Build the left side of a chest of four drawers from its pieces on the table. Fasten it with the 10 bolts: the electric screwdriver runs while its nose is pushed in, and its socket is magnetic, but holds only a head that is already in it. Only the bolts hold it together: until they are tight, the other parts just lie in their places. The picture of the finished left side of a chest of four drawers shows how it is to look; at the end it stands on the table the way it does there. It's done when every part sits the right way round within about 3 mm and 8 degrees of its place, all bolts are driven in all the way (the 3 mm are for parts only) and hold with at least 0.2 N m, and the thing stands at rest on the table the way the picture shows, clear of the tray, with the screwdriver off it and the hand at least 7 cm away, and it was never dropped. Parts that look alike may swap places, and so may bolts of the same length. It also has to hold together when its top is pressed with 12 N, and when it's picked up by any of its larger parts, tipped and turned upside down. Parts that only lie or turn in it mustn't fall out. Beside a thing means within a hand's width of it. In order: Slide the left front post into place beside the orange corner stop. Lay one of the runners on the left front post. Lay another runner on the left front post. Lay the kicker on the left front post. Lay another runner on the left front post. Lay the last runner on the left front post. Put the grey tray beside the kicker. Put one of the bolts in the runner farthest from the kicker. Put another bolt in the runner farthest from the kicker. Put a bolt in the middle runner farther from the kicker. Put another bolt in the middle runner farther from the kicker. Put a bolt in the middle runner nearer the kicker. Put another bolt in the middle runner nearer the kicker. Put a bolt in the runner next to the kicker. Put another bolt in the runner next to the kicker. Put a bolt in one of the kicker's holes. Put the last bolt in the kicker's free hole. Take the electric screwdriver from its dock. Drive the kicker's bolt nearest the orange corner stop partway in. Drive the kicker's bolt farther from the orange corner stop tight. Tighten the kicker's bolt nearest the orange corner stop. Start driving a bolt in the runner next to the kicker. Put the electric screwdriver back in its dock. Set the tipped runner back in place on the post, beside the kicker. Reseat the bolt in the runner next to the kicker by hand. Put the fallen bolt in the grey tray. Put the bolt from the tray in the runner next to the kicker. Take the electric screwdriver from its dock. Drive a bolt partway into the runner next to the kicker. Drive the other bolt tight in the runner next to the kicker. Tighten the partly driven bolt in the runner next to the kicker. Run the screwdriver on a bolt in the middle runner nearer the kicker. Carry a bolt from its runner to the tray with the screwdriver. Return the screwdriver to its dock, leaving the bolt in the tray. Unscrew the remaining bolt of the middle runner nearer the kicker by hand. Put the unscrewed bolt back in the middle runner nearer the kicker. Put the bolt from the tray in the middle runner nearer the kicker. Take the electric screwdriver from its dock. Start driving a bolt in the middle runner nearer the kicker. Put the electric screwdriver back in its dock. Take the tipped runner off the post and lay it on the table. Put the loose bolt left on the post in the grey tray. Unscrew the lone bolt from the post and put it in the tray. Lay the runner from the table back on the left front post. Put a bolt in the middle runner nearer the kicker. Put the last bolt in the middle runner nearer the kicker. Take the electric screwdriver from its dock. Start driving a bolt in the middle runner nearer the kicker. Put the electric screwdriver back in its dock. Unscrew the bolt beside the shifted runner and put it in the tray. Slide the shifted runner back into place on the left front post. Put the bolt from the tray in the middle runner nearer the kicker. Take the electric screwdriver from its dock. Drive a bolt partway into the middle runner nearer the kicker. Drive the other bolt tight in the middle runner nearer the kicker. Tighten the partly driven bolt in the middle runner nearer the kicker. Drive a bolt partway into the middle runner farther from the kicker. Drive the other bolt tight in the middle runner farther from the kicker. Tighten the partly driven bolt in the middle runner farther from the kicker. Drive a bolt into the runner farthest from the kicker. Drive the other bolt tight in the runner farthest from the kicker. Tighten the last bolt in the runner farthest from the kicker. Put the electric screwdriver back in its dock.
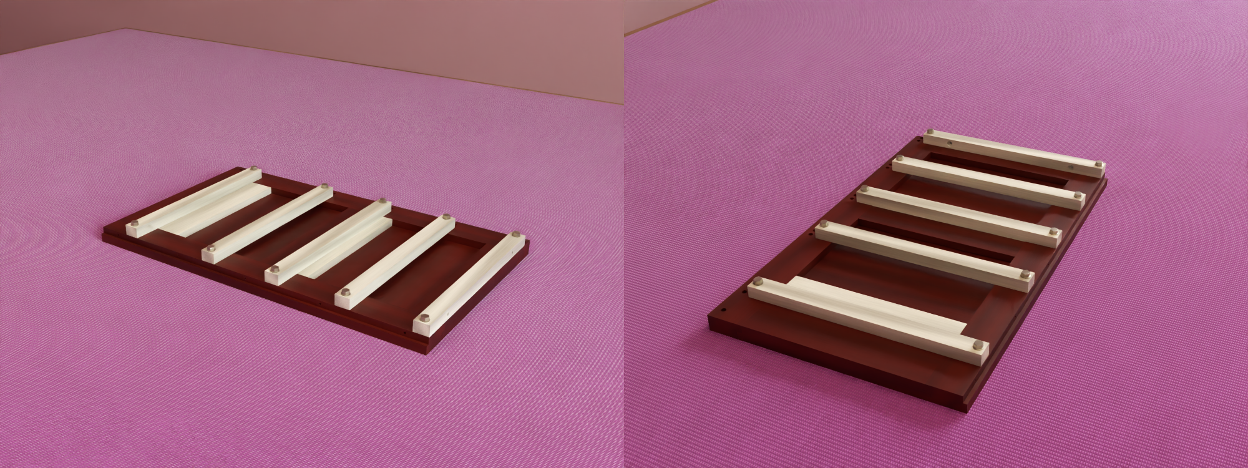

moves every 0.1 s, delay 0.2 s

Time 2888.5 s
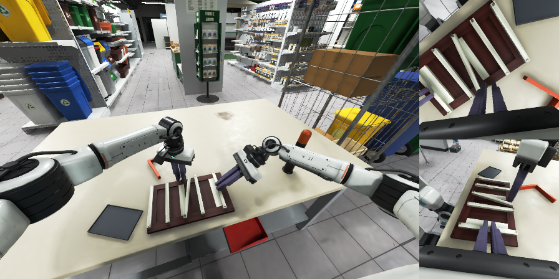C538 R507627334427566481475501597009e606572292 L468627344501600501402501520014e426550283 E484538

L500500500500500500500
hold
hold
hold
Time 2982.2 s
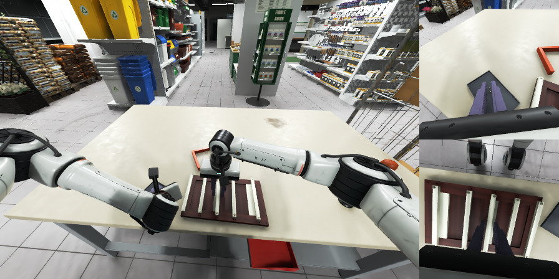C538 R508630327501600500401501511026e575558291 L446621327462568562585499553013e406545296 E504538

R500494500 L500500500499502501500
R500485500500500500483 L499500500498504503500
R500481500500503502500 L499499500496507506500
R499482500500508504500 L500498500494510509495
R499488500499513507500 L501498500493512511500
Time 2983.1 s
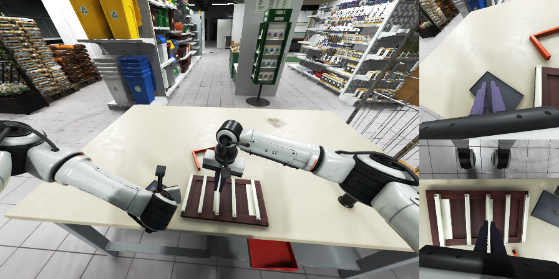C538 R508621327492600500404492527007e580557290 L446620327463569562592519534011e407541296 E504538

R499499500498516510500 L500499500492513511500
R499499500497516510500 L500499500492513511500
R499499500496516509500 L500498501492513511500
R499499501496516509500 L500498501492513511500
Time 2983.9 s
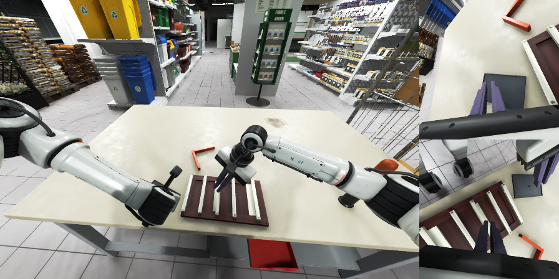C538 R507621327464593502435474571007e593564283 L447619328463570560584554489011e411531298 E504538

R499500500493515510500 L500499500493513511500e497499499
R500500500493515510500 L500499500493513511500
R499500500492514510500 L499499500492512510500e498497499
R499500500492514510500 L500498500492513510500e495501498
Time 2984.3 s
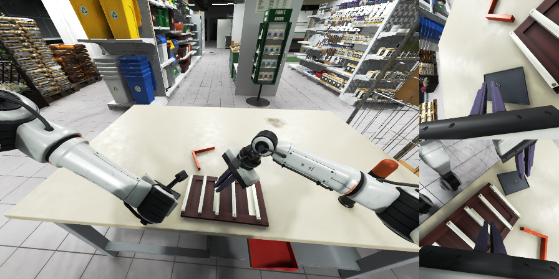C538 R507621327452587502457474586007e598568278 L447618328463571560569564467011e412528298 E504538

R500501500491514510500 L500500500493513511500
R499501500491513510500 L500500500493513511500e497502499
R500501500490513510500 L500499501493513511500e494503498
R499501500490513510500 L499500500492513510500
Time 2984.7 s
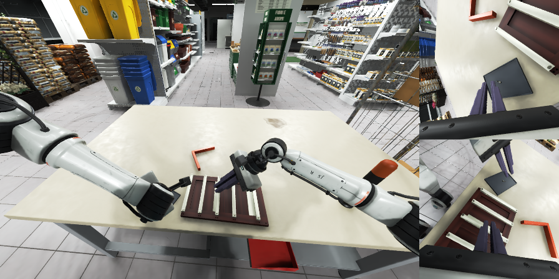C538 R507621326440580504480480596007e602572273 L448619328463572559550569447011e411528297 E504538

R499501501490513510500 L500499500493514510500e499496499
R500502501491510508500 L500499500493514511500e497502499
R500506500494507506500 L500500500493513511500
R499509500497505504500 L500501500493513510500
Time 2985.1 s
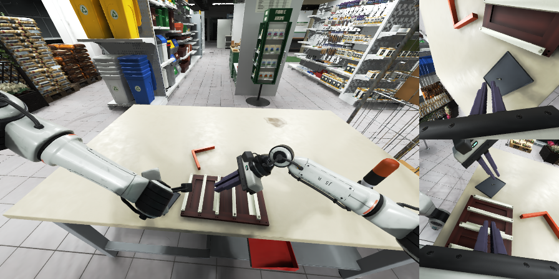C538 R506620326429571505502494600007e605576268 L448617328464573558526568432011e410526296 E504538

R500511499 L500500500493514510500e496501499
R500509500 L500500500493514511500e494505499
R499506500 L499501501493513511500
R500504500499500500500 L500501500492514510500e499499499
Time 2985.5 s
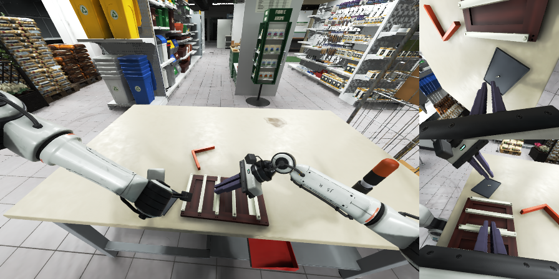C538 R506624326425566507510501600007e605579265 L448618328464573558500562422011e409527296 E504538

R501502500 L500500500493514510500e495502498
R500503500 L499501500493514510500
L500501500493514510500e500499500
Re499501499 L501500501493514510500e497503499
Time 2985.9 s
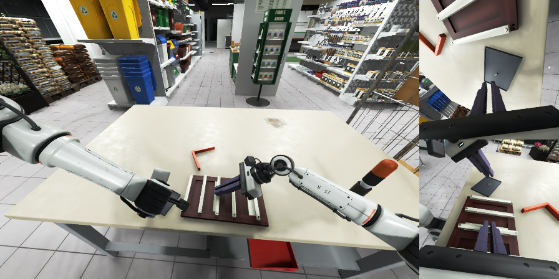C538 R506626326425566506510501600007e605580265 L448619328464574557474551418011e407528296 E504538

L500501500493513510500
L499501500493514510500e500499500
Re500500499 L500500501493514510500e497502499
L500502500493514510500e497505499
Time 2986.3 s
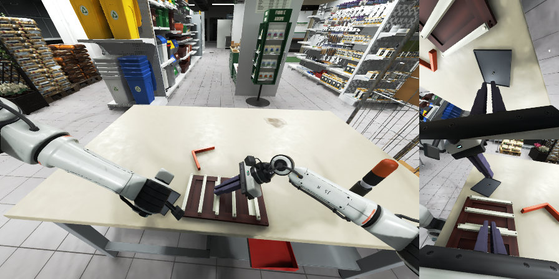C538 R506626327425566506510501600007e605580265 L448620327465575557450536421011e407528296 E504538

R501503499 L500501500493514511500
R501503499500500499500 L500500501493514510500
R501503499 L500501500493514510500e498501499
L500503500494512509500e496507499
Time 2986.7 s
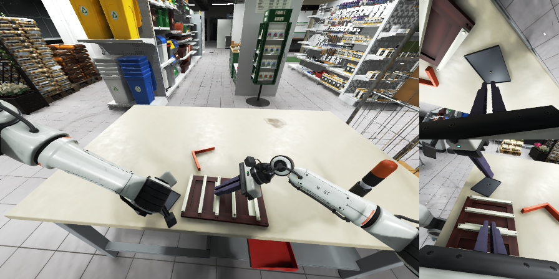C538 R506627327425566506510501600007e604581265 L448621327466575556430519432011e407529295 E504538

L500507500495509507500
L500510501497506504500
L500513500
L500511500
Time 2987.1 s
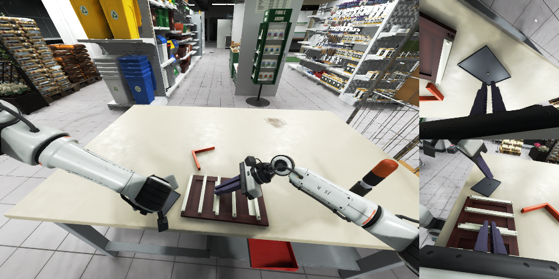C538 R506626327425566507510501600007e605580265 L448622327466576556417503445011e407529296 E504538

L500505500500500500500
hold
hold
R500503499
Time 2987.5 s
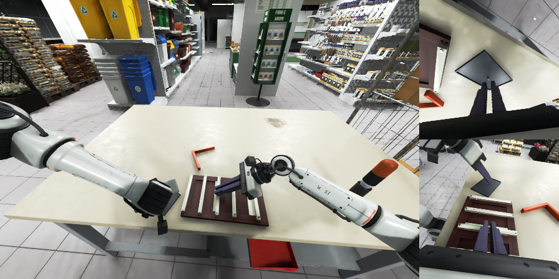C538 R506626327425566507510501600007e605580265 L448626327466576556416501447011e407531296 E504538

hold
hold
hold
hold
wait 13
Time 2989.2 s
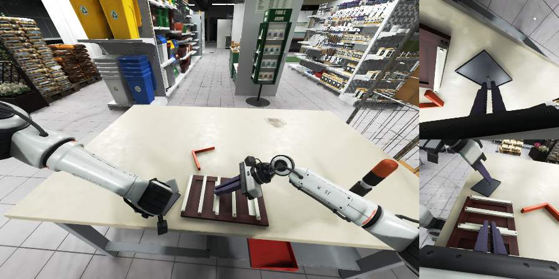C538 R506626327425566507510501600007e605580265 L448626327466576556415501447011e407531296 E504538

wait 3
L500502501
L500506502
L499509502
L499509501
L500507500
L500505500
